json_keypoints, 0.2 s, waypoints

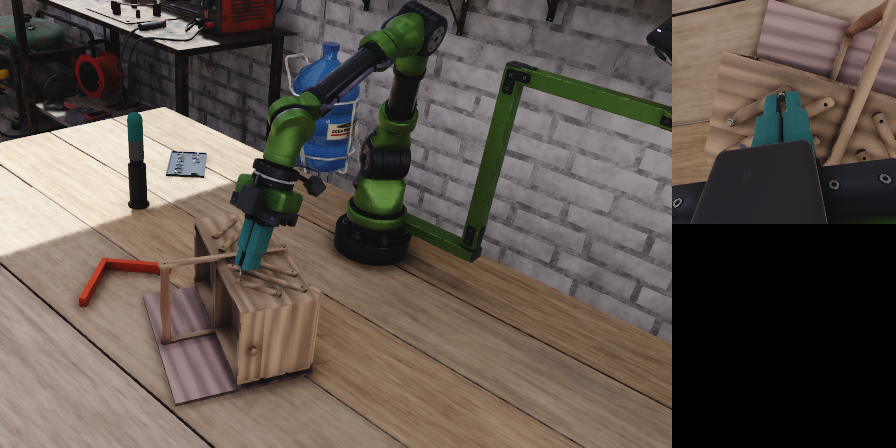R 457 70 191, 35 2 -94, 0 -100 -2, 6. Camera 1016 626 708, -71 -51 -49, -63 77 12
{"arm": {"points": [414.9, 67.7, 303.0, 457.1, 83.2, 191.0, 457.2, 57.0, 190.5]}}

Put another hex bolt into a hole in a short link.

{"arm": {"points": [414.8, 67.8, 300.0, 457.2, 80.2, 188.0, 457.2, 60.0, 187.6]}}
